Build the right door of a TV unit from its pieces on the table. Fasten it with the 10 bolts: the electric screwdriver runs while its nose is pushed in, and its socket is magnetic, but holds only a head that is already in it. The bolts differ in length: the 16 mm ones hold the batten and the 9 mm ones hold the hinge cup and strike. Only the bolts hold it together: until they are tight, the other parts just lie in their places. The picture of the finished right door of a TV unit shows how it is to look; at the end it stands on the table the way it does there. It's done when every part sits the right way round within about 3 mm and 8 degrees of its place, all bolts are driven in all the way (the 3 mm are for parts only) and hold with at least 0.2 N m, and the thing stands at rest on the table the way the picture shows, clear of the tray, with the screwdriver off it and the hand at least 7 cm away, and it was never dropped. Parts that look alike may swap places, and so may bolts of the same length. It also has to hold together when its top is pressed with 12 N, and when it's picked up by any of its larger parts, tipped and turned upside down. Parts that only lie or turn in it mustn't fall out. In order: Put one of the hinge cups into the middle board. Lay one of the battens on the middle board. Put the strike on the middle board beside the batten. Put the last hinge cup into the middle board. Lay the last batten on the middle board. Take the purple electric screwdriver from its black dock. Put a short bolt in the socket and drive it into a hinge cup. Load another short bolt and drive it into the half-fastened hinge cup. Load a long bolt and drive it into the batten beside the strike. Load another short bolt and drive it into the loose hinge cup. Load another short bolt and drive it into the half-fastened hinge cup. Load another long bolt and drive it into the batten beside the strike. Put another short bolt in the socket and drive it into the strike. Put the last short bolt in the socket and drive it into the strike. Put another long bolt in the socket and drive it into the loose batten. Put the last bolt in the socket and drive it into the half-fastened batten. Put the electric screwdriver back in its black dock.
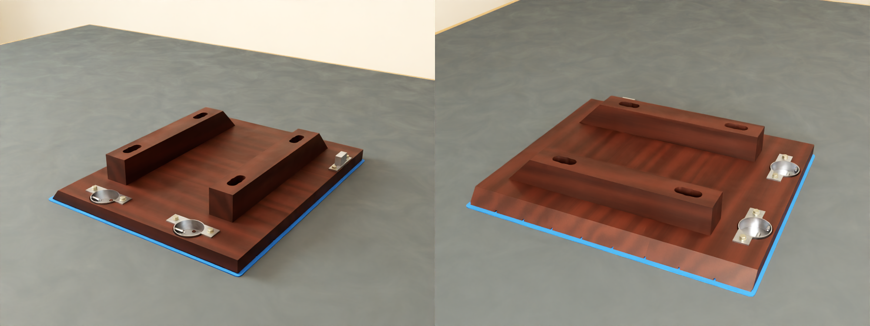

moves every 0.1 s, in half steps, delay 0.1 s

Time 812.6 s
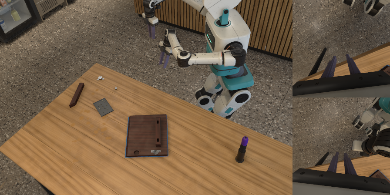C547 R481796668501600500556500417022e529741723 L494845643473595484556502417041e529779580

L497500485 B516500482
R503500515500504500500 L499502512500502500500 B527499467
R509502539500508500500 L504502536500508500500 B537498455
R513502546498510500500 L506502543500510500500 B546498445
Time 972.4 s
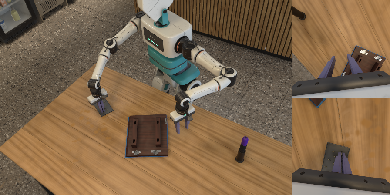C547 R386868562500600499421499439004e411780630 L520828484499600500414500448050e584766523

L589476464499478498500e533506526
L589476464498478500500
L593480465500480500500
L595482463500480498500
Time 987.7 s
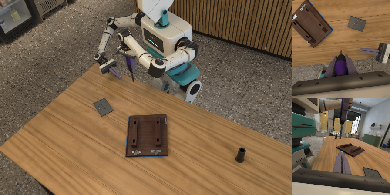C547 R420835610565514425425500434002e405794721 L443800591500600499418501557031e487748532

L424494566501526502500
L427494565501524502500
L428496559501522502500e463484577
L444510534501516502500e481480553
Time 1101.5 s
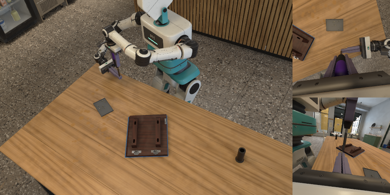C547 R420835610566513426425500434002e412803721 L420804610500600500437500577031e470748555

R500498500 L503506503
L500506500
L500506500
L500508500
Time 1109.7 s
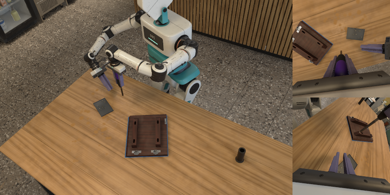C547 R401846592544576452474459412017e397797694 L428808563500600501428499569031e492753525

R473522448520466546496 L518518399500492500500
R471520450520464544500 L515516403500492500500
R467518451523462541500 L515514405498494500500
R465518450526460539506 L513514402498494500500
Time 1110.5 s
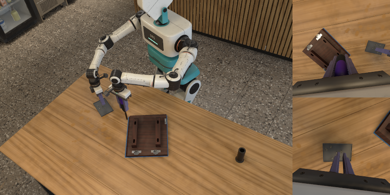C547 R388856570505600496543494410013e402784645 L435816519500600501420499561031e509759514

R497538497501498504500 L515518403498492501500
R501522502 L515516403498492501500
L514516400498494500500
L512520400500494500500
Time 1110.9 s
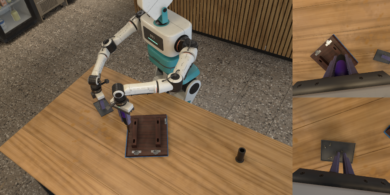C547 R386864569501600500548500412013e406786640 L439821497500600501417500556031e511761514

L511528410498494501500
R500500500 L509538430498494501500
L503544455
L498544481
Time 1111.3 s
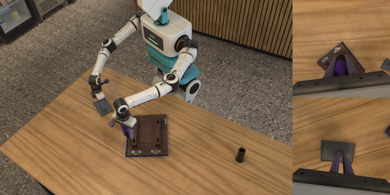C547 R386864569500600500548500412013e406786640 L442828477500600501414499552031e505763516

L499536498
L500518502498500500500
hold
hold
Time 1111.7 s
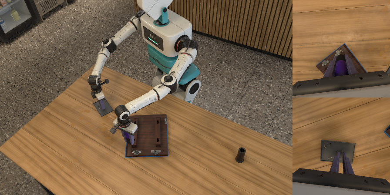C547 R386864569500600500548500412013e406786640 L442836475500600500414500552031e503767517

hold
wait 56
R502500500
R510502502 L503496503
R517506506 L505496505
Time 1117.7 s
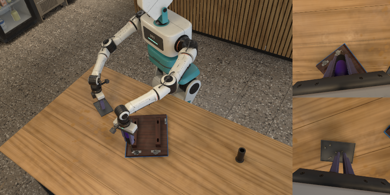C547 R386864569501600500548500412013e406786640 L442835475500600500414500552031e503767517

R520510509
R517514508 L500500500
R509516504 L498502500
R504514501 L500504500
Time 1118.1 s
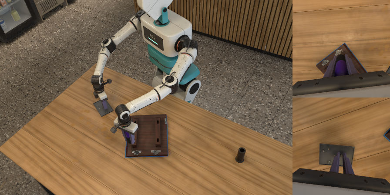C547 R390866570500600500547500412013e405788643 L443835476500600500414500551031e505767516

R502508500 L500504500
L500504500
hold
L500502500
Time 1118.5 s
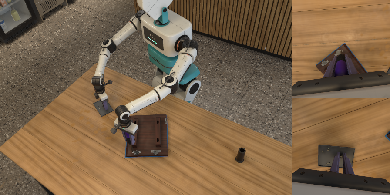C547 R391868570500600500547500412013e405789643 L443837476500600500414500552031e504767516

L500502500
hold
hold
R502502500500500500495
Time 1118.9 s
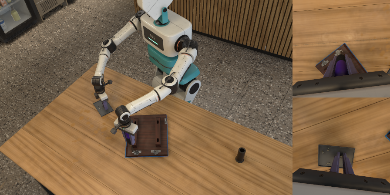C547 R391868570500600500547500412013e405789643 L443837476500600500414500552031e504768516

hold
R502502500500500498495
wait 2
R500502500500500500497
hold
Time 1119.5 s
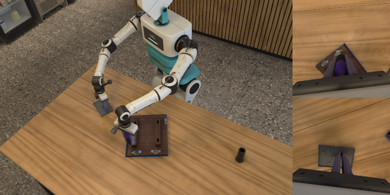C547 R391868570501600500547500412007e405789642 L443837476500600500414500552031e504768516

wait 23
R502502499 L500500498
R510498492 L500502498
R513498491 L500504500
R505498495 L500506500
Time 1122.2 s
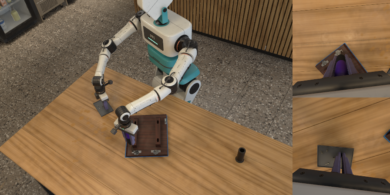C547 R392867569501600500547499412006e406789642 L443838476500600501414500552031e504768516

R498498500500500500505 L500508500
hold
hold
hold
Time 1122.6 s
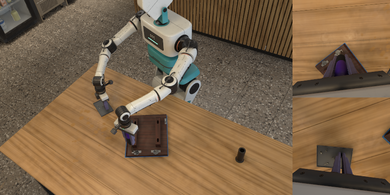C547 R392867569501600500547499412011e406789641 L443838476500600500414500551031e504768516

hold
hold
R497500497
R489502493 L500510500
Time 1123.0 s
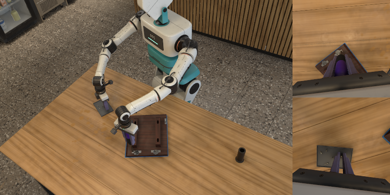C547 R392867569501600500547499412011e406789641 L443838476500600500414500551031e504768516

R482502489 L500512500
R481500487
R484498488 L500510498
R492500492
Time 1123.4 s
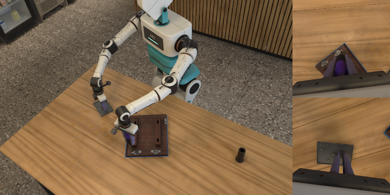C547 R388867567501600500547499412011e409788637 L443838476500600500414500552031e504768517

hold
L500510500
R500500500500500502496
hold
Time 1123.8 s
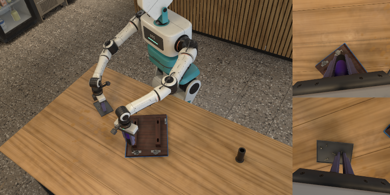C547 R388867566501600500547499412011e409787636 L443838476500600500414500551031e504768517

R500502500
hold
hold
hold
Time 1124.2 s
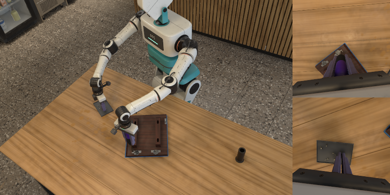C547 R388867566500600500547500412005e409788637 L443838476500600500414500551031e504768517

hold
R504502501
R505502503 L500510500
R505500505
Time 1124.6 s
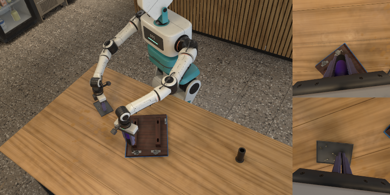C547 R389867567500600500547500412005e408788637 L443839476500600500414500551031e504768517

R503500503
R502504500
hold
R500502500
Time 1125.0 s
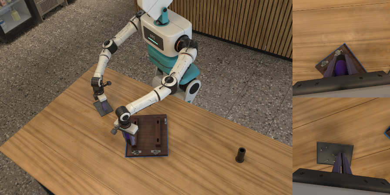C547 R389868567500600500547500412005e408788639 L443839476500600500414500551031e504768517

hold
L500510500
hold
L500510498
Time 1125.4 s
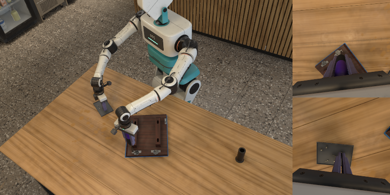C547 R389868567500600500547500412005e408788639 L443839476500600500414500551031e504768517

hold
hold
L500510500
hold
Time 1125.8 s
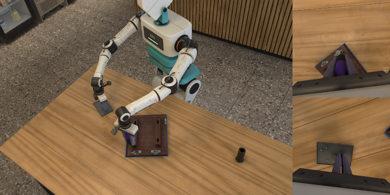C547 R389868567500600500547500412005e408788639 L443839476500600500414500551031e504769517

L500512498
hold
R500502498
hold
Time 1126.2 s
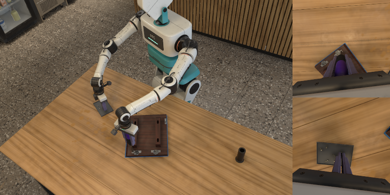C547 R389868567500600500547500412005e408788639 L443839476500600500414500550031e504769517

hold
L500512500
R500502500500500498497
hold
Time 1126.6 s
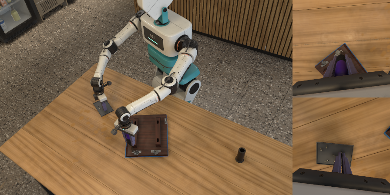C547 R389868567500600500547499412005e408788639 L443839476500600500414500551031e504769517

hold
hold
hold
hold
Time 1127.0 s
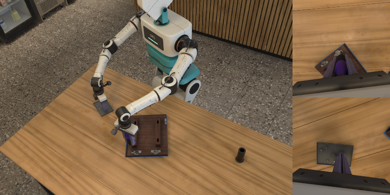C547 R389868567501600500547499412002e408788638 L443839476500600500414500551031e504769517

hold
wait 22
R500488498 L500500498
R502468500 L503482497
R506454510493508494500 L503462497
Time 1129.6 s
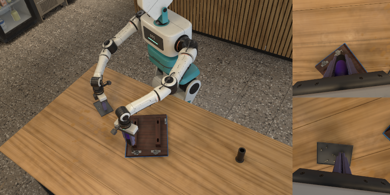C547 R390866567501600500547499412002e408788639 L443838476500600500414500552031e504768517

R516452527483522484500 L500438498
R526458539477532474500 L491434527
R532470547475536467500 L484448564
R533478549474538463500 L483464586
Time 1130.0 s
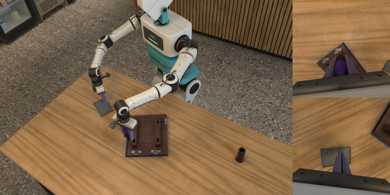C547 R394856573513598486530482406002e399787653 L442827479500600500414500551031e506764516

R531478551475538459500 L483472597
R529478550477536457500 L482478601e511486497
R529476548480536456500 L486482601
R531474549483534453500 L490484600
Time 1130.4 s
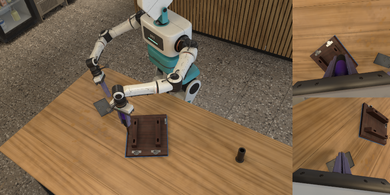C547 R400851585533586462494462408002e395794679 L437822500500600499414500552031e510761514

R531474551483530451500 L488482600
R529474550485528451500 L486478601
R528474548488528450500 L486476601
R528472546488524448500 L487476598
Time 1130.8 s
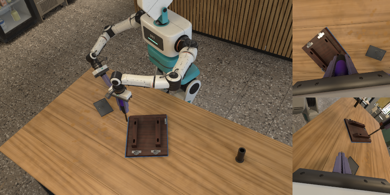C547 R406845596550565443458461418002e400798701 L434818522500600500414500551031e509759514

R528470548488520446500 L490478592
R525470549491518444500 L487480596
R525468549491516444500 L484482601
R528470544491512444500 L484482601
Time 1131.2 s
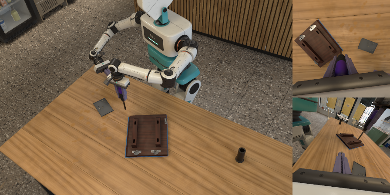C547 R412837608562534429431481430002e408800718 L431813547500600500414500551031e500756519

R533476535492508447500 L486480600
R534486514495504462500 L487476596e454478536
R532498487498502483500 L485476595
R523502481501500496500 L484480599
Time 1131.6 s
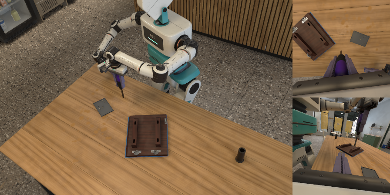C547 R418834612565513425425499434002e412802722 L428809566500600500414500551031e492753525

R511502490 L484484599
L482480599
L483476597
L483480595
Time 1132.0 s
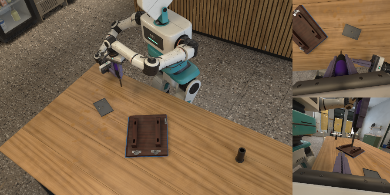C547 R420834610566513426425500434002e412803721 L424805588500600500414500551031e481750536

L484488593
L487496579
L489504561
L493506537
